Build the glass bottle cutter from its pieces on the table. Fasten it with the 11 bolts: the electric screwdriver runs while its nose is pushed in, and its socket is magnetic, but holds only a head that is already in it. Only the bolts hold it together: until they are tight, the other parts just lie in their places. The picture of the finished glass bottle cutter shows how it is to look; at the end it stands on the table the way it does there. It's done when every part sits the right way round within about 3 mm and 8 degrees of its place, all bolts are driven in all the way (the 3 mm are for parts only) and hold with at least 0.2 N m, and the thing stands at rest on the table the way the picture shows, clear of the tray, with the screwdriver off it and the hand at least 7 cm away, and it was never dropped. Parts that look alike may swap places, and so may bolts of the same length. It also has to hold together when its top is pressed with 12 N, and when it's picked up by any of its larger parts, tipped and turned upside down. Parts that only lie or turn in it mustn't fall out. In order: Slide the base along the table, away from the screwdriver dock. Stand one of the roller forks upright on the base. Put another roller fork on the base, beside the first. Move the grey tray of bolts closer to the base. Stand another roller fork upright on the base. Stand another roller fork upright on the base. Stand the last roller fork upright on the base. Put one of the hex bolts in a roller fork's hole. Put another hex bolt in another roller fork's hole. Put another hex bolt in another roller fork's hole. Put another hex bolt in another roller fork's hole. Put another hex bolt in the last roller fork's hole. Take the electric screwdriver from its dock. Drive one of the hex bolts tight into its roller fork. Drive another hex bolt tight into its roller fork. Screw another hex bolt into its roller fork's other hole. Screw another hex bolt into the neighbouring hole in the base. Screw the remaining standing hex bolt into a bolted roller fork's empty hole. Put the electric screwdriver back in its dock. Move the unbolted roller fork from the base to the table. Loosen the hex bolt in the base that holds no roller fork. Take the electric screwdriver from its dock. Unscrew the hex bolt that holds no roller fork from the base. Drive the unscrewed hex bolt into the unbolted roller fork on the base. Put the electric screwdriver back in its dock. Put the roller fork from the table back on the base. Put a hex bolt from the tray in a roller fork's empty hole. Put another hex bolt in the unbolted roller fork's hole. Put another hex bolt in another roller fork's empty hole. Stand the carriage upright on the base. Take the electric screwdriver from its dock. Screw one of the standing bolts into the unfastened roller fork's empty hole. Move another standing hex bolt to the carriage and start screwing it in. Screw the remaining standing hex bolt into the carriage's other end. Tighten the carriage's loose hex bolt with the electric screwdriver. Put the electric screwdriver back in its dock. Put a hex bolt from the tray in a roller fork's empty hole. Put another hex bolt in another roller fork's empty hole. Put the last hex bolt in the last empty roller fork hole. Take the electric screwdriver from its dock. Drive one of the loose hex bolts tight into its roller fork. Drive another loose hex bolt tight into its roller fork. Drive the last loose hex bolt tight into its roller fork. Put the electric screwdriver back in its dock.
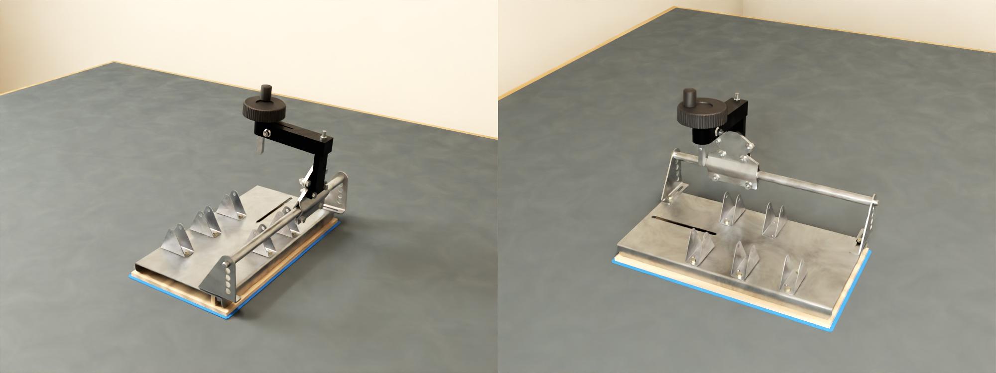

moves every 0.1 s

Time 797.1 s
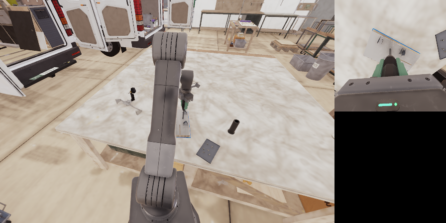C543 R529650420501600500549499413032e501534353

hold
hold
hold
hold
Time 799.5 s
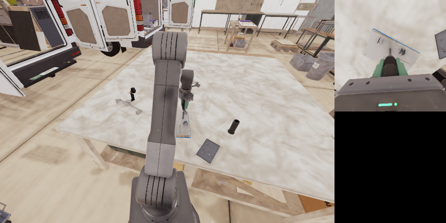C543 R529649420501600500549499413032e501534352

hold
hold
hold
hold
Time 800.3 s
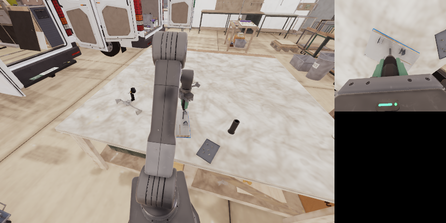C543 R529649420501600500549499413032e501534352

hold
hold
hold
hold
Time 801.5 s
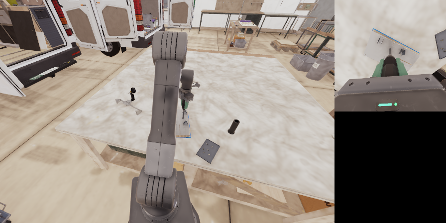C543 R529649420500600500549499413032e501534352

hold
hold
hold
hold
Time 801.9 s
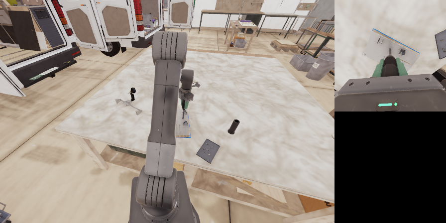C543 R529649420501600500549499413032e501534352

hold
hold
hold
hold
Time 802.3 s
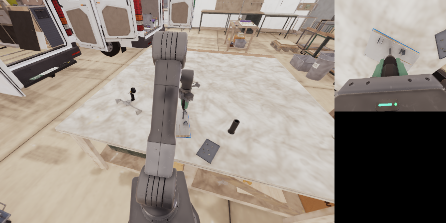C543 R529649420500600500549499413032e501534352

hold
hold
hold
hold
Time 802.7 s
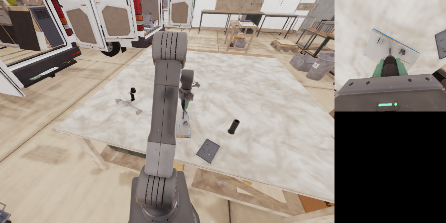C543 R529649420500600500549499413032e501534352

hold
hold
hold
hold
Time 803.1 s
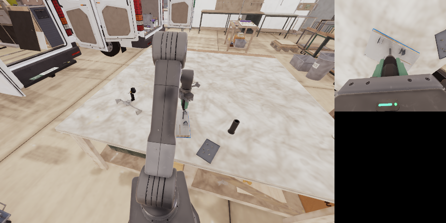C543 R529649420500600500549499413032e501534352

hold
hold
hold
hold
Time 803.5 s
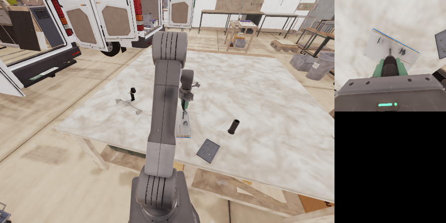C543 R529649420500600500549499413032e501534352

hold
hold
hold
hold
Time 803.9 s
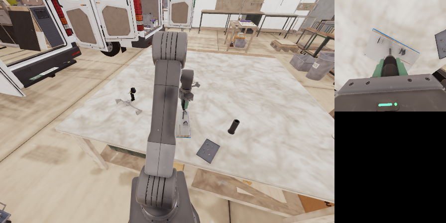C543 R529649420500600500549499413032e501534352

hold
hold
hold
hold
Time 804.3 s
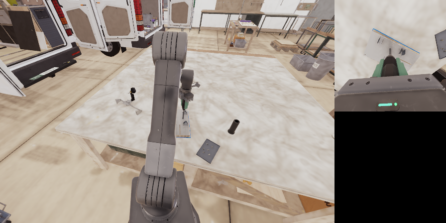C543 R529649420500600500549499413032e501534352

hold
hold
hold
hold
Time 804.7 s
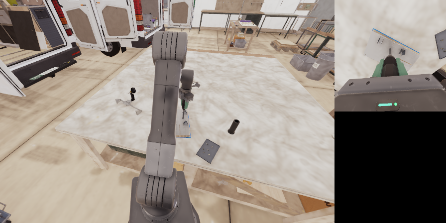C543 R529649420500600500549499413032e501534352

hold
hold
hold
hold
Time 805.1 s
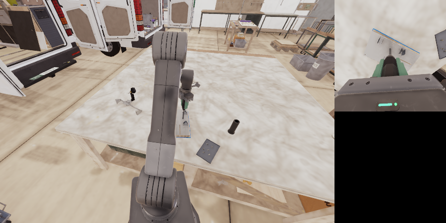C543 R529649420500600500549499413032e501534352

hold
hold
hold
hold
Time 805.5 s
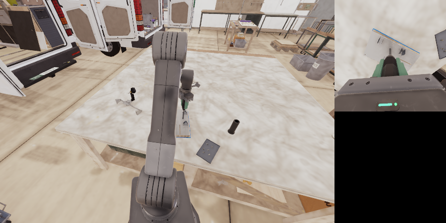C543 R529649420500600500549499413032e501534352

hold
hold
hold
hold
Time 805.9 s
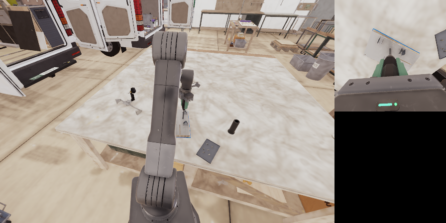C543 R529649420500600500549499413032e501534352

hold
hold
hold
hold
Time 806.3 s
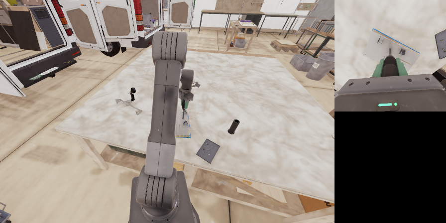C543 R529649420500600500549499413032e501534352

hold
hold
hold
hold
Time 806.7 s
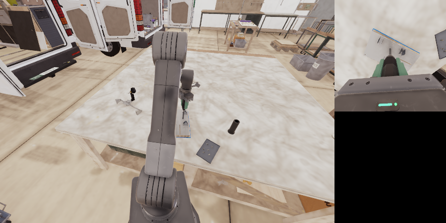C543 R529649420500600500549499413032e501534352

hold
hold
hold
hold
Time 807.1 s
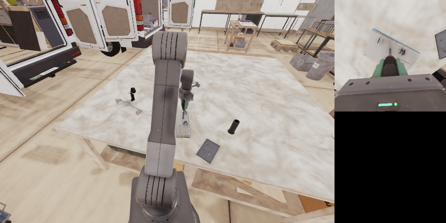C543 R529649420500600500549499413032e501534352

hold
hold
hold
hold
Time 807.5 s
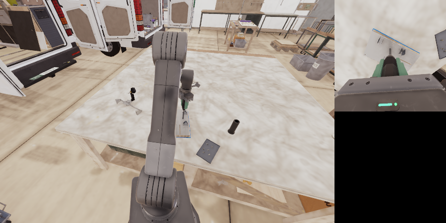C543 R529649420500600500549499413032e501534352

hold
hold
hold
hold
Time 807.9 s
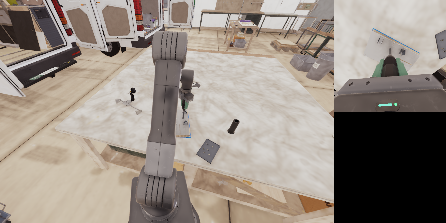C543 R529649420500600500549499413032e501534352

hold
hold
hold
hold
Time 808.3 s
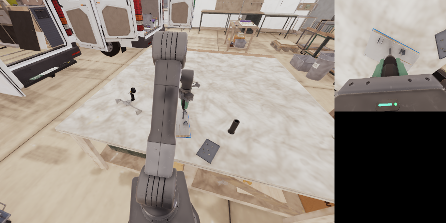C543 R529649420500600500549499413032e501534352

hold
hold
hold
hold
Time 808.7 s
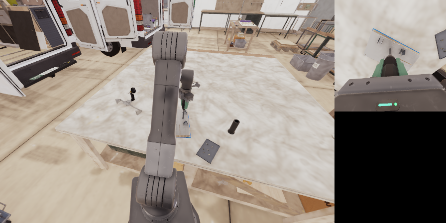C543 R529649420500600500549499413032e501534352

hold
hold
hold
hold
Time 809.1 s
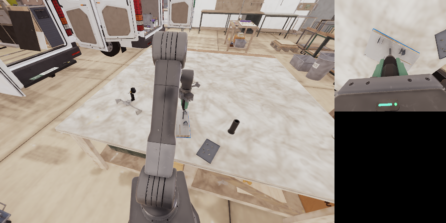C543 R529649420500600500549499413032e501534352

hold
hold
hold
hold
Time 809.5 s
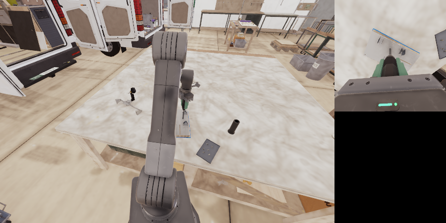C543 R529649420500600500549499413032e501534352

hold
hold
hold
hold
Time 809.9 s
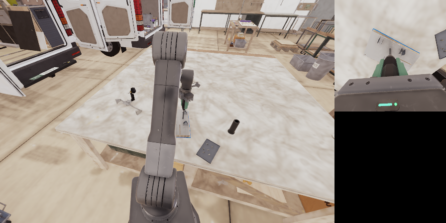C543 R529649420500600500549499413032e501534352

hold
hold
hold
R499499499
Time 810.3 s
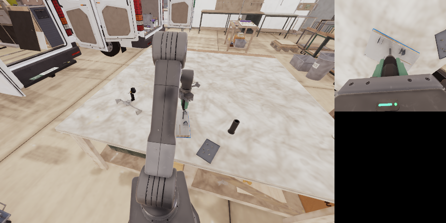C543 R529649420500600500549499413032e501534352

R499498499
R499496499
R499495498
hold
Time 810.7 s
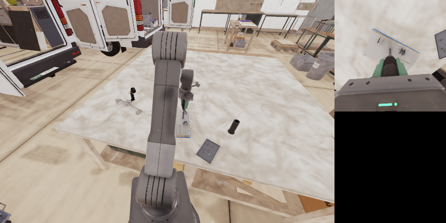C543 R529649420501600499549499413032e501534352

hold
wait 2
R500498499
hold
hold
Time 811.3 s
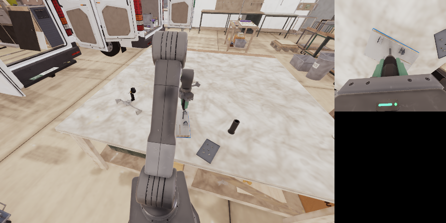C543 R529649420500600499549499413032e501534352

hold
R500498499500511500500
R499498499500534499500
R499498499500552499500
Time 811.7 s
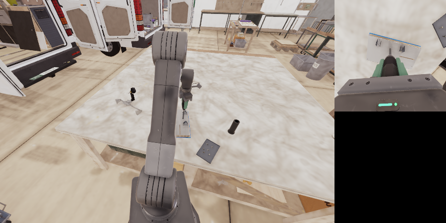C543 R529648420501600499518499402032e501534352

R499498499500558499500
R500498498500559499500
R500498499500559499500
R500498499501559499500
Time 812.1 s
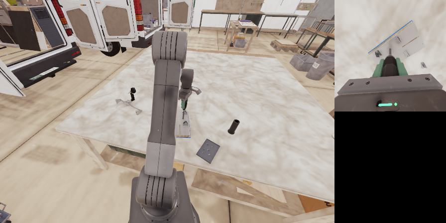C543 R529648420501600499437500423032e501533352

R499498499501559500500
R499498498500559500500
R500498499500559500500
R500499499500559499500
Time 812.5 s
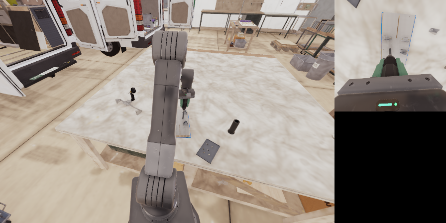C543 R529648420500600499400500499032e501533352

R499499499500559499500
R499499499500559500500
R500498500500559500500
R500498500500559499500
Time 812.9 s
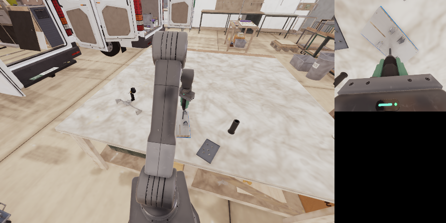C543 R529648420500600499435501576032e502534352

R499498499500559499500
R499498499501559499500
R499498499501559499500
R499498499500559500500
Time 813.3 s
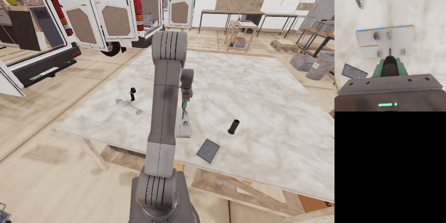C543 R529648420501600499516501599032e501534352

R499498499500559500500
R500498499500559499500
R499498499500559499500
R499498499501559499500
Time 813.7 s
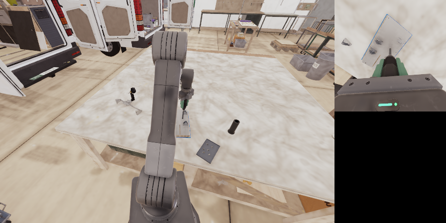C543 R529648420500600499586500551032e501534352

R500498499501559499500
R500498499500548500500
R500499499500526500500
hold
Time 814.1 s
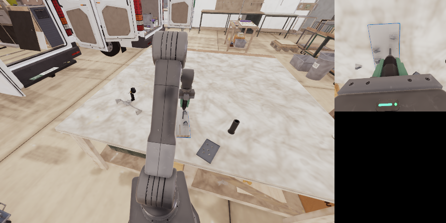C543 R529649420500600499600500498032e501534352

hold
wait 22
R500498500
R501498501
R501499500
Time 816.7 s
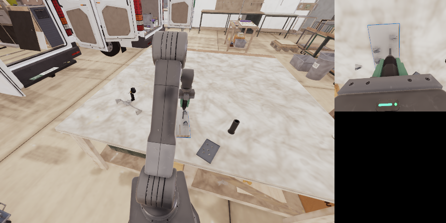C543 R529648420500600499600500499032e502534352

R500500499
R500500499
hold
R499500500
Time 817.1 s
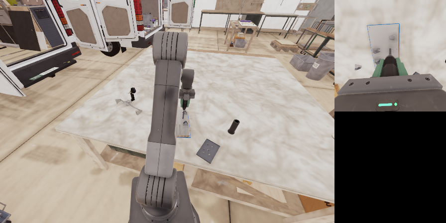C543 R530649420500600499600500499032e502534352

hold
R499501499
hold
hold
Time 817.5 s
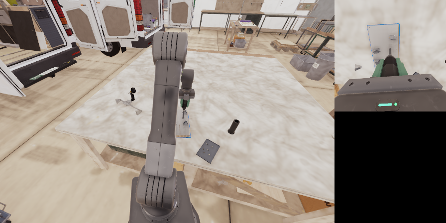C543 R529649421500600499600500499032e502534353

R499501499
hold
hold
hold
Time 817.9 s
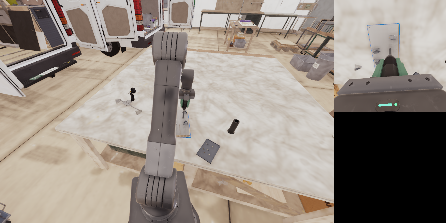C543 R529649421501600499600499499032e502534353

hold
hold
hold
hold
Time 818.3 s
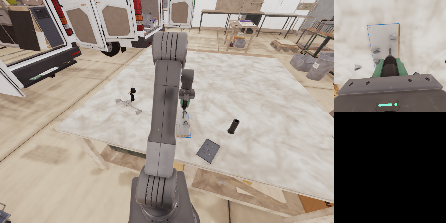C543 R529649421501600499600499499032e502534353

hold
hold
hold
hold
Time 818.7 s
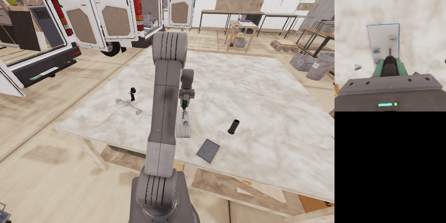C543 R529649421501600499600499499032e502534353

hold
hold
hold
hold
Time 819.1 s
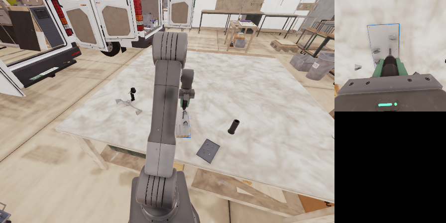C543 R529649421501600499600499499032e502534353

hold
hold
hold
hold
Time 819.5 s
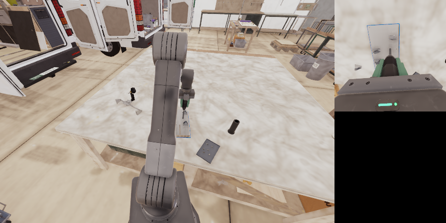C543 R529649421501600499600499499032e502534353

hold
hold
hold
hold
